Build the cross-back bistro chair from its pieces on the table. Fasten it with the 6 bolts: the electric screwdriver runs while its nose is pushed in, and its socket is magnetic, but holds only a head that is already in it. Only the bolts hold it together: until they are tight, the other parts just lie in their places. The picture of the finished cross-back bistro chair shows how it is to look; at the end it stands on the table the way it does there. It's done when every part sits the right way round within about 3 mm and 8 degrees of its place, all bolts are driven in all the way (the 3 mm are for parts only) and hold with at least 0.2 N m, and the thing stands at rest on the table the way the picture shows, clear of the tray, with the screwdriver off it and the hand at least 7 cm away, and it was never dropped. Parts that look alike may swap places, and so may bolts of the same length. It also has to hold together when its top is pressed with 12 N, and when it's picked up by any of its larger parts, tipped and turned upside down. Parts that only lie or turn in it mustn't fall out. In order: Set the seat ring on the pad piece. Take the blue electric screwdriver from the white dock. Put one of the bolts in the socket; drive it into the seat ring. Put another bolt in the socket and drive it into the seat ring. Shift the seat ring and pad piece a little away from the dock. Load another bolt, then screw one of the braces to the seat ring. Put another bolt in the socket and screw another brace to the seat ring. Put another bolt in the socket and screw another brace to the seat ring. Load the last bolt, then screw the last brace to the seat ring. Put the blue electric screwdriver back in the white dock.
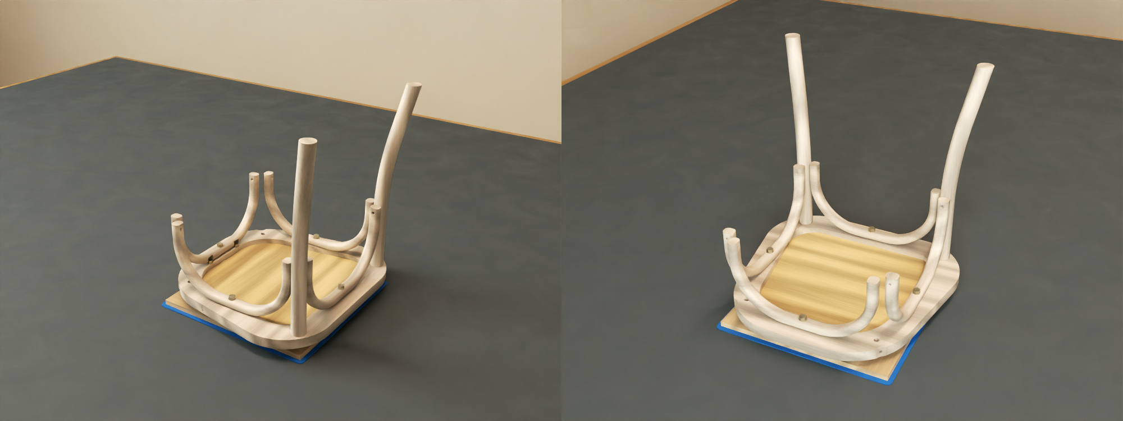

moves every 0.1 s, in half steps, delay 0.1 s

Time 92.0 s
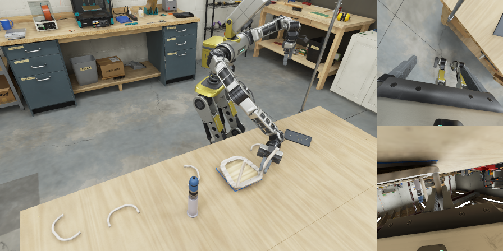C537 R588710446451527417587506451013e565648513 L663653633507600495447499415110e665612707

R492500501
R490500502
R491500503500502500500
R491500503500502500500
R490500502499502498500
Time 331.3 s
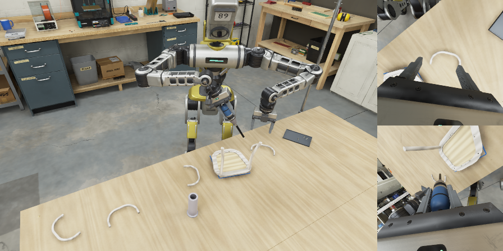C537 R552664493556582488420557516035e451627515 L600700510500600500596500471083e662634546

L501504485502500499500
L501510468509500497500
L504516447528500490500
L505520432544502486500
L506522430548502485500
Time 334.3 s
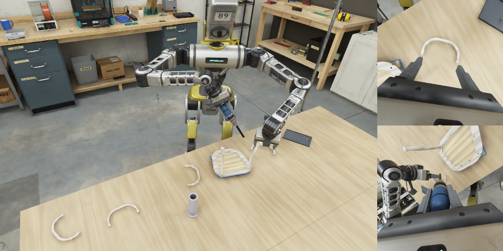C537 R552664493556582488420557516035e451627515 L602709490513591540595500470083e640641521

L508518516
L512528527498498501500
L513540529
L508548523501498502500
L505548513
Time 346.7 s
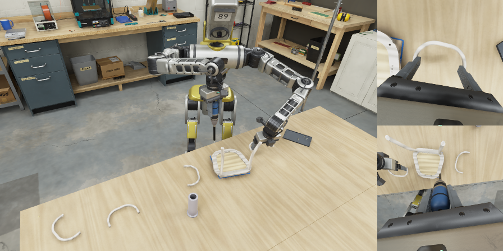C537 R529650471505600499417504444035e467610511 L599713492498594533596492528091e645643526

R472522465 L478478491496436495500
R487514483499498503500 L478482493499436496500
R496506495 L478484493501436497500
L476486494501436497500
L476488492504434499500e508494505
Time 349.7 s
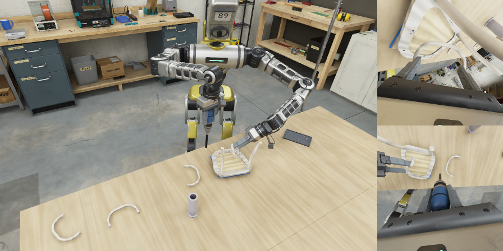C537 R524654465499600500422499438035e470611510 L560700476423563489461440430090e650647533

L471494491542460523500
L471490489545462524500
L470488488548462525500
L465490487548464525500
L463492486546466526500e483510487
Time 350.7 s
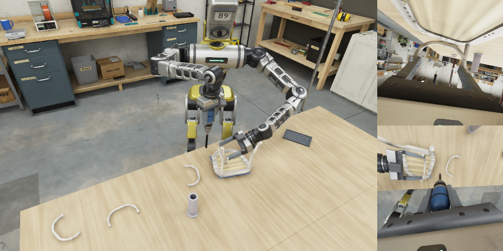C537 R524654464499600500422499438035e470611510 L545702470412542480522500403091e642656529

hold
L500500500
hold
hold
hold
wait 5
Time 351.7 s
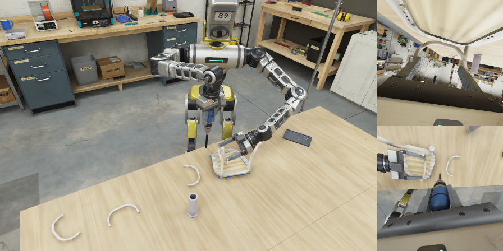C537 R524654465499600500422499438035e470611510 L545703470412542480522500403091e641657530

hold
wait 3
L496500500
L487502500
L478504498
L471506496503500501500
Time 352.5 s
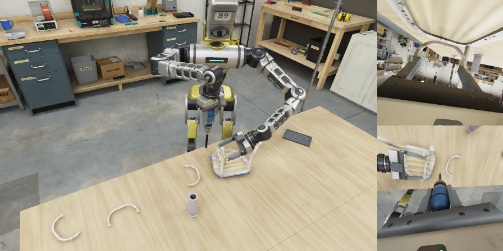C537 R524654465499600500422499438035e470611510 L544703470411542480522500403091e641657529

L471506496
L484508497
L495508498
L500506500
L500504500
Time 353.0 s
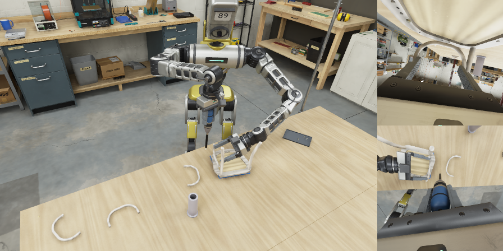C537 R524654465499600500422499438035e470611510 L539705469411542480522501403091e636659527

L501504497
hold
L501500502500502500500
L501500502
L498502501
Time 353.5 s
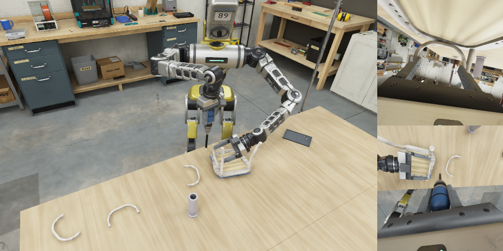C537 R524654465499600500422499438035e470611510 L539706468411542481522501402091e636660527

hold
L497502499
L499500498
L500500500
hold
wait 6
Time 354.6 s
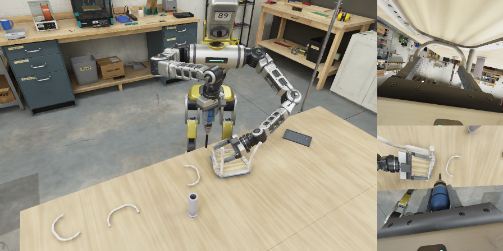C537 R524654465499600500422499438035e470611510 L538707468411542481521501402091e636660527

hold
hold
hold
hold
hold
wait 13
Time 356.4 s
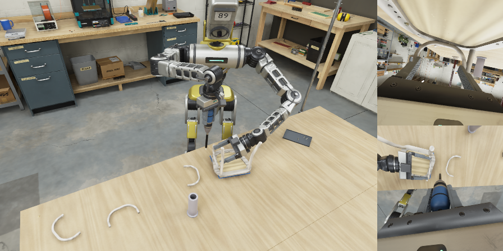C537 R524654465499600500422499438035e470611510 L538707468411542481521501402091e636660527

hold
hold
hold
hold
hold
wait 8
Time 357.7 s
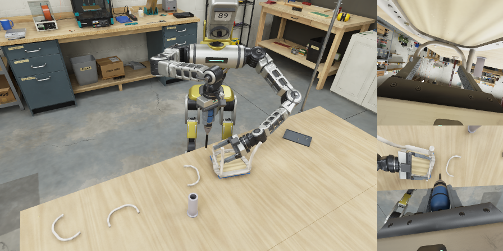C537 R524654465499600500422499438035e470611510 L538707468411542481521501402091e636660527

hold
hold
hold
hold
hold
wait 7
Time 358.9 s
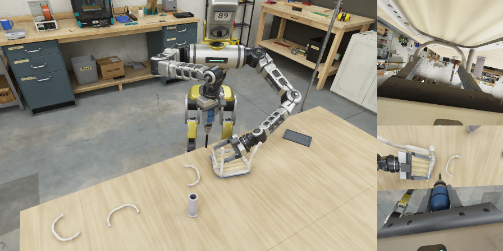C537 R524654465499600500422499438035e470611510 L538707468411542481521501402091e636660527

hold
hold
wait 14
R510508503
R522520507
R539540509
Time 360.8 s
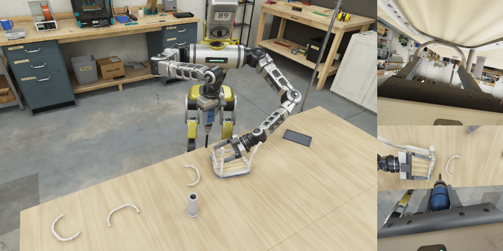C537 R525655465499600500422499438035e470611510 L538707468411542481521501402091e636660527

R553556510
R557568511
R552566509
R534550505
R513528501
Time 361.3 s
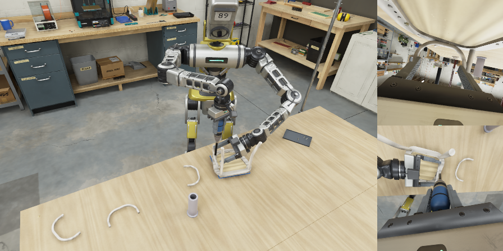C537 R538670467499600500422499438035e479619508 L538707468411542481521501402091e636660527

R502510499
hold
R500498500
hold
hold
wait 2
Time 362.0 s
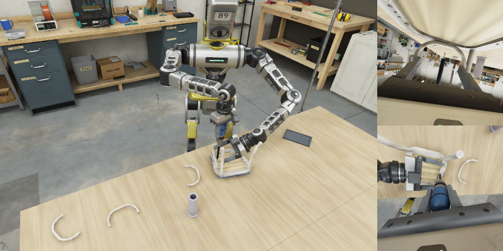C537 R540674467499600500422499438035e480621507 L538707468411542481521501402091e636660527

hold
hold
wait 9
R499500503
R498504505
R496508506
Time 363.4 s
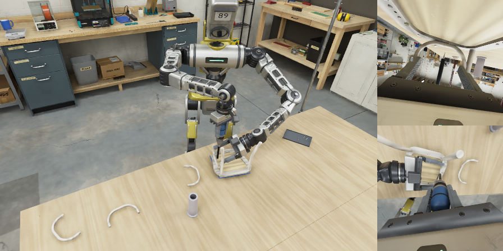C537 R539674468499600500422499438035e480621507 L538707468411542481521501402091e636660527

R496512506
R500512504
R501508502
hold
R500500500
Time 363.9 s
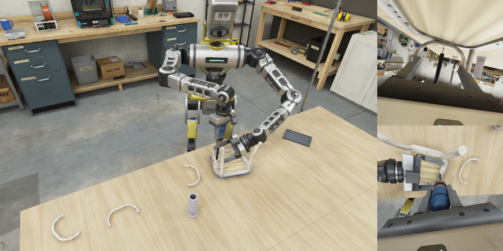C537 R539677469499600500422499438035e479623508 L538707468411542481521501402091e636660527

hold
hold
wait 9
R499500498
R501502497
R501502502
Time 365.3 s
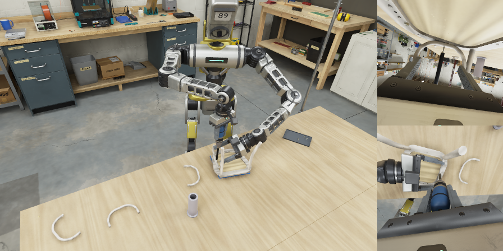C537 R539678468499600500422499438035e479623508 L538707468411542481521501402091e636660527

hold
R498498501
R497498497
R501498497
R504500499
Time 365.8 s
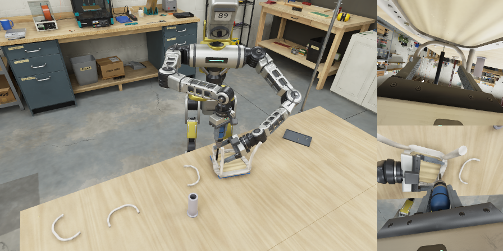C537 R539678468499600500422500438035e478623508 L538707468411542481521501402091e636660527

R505500502
R501498504
R498498501499500498500
R498496494
R503498497e504492500
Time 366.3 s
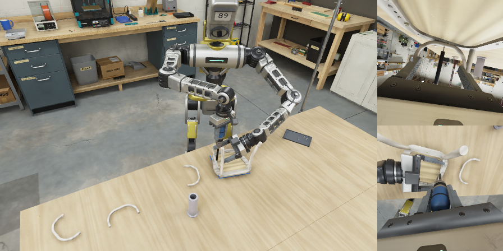C537 R539678468499600500422499438035e479623507 L538707468411542481521501402091e636660527

Le502498499
R501498502
R495496504 L500502500
R496502501
R499502498
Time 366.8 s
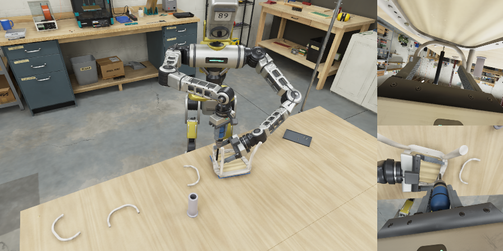C537 R539678469499600500422499438035e479622508 L538707468411542481521501402091e636660527

hold
R502498499
hold
hold
hold
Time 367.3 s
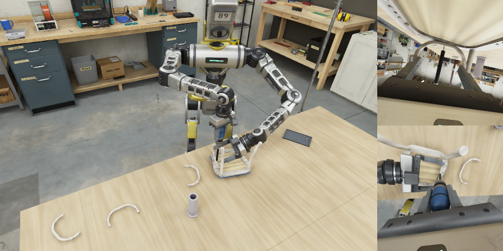C537 R539679468499600500422499438035e479622508 L539707468411541481521501402091e636660527

hold
R499500498
R499502498
R500504500
R500504500
R500506500
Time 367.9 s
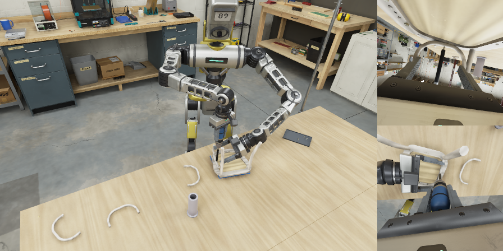C537 R539680468499600500422500438035e479622508 L539707468411541481521501402091e636660527

R499506498
R499508498
R499514498
R500514500
R500514500
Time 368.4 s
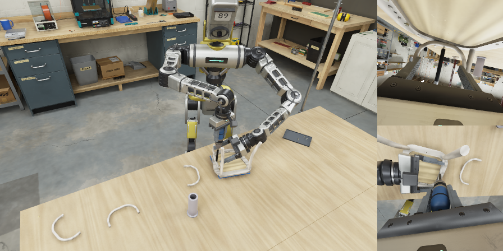C537 R539681468499600500422500438035e479623508 L539707468411541481521501402091e636660527

R500514500
hold
R502514499
hold
hold
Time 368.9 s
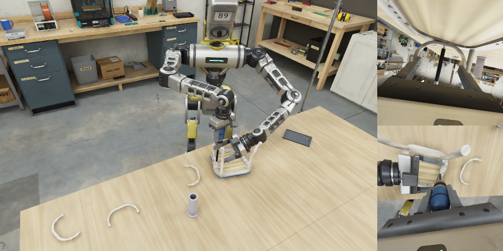C537 R539681468499600500422499438035e479623507 L539707468411541481522501402091e636660527

hold
R499514498
hold
hold
R501514497
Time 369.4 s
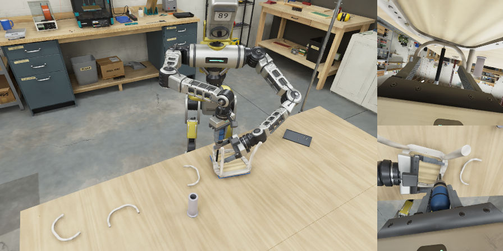C537 R539681468499600500422499438035e479623507 L539707468411541481521501402091e636660527

hold
R501514497497500499500
hold
hold
hold
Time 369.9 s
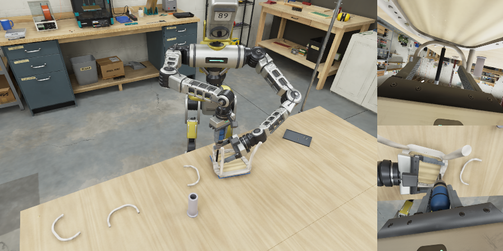C537 R539681468499600500422499438035e480623507 L538707468411541481521501402091e636660527

R499512498
hold
R499512498
hold
R499514498
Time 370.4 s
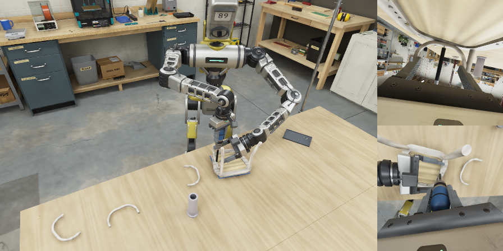C537 R539682468499600500422499438035e479624507 L538707468411541481521501402091e636660527

R500514500
hold
hold
R499514498
hold
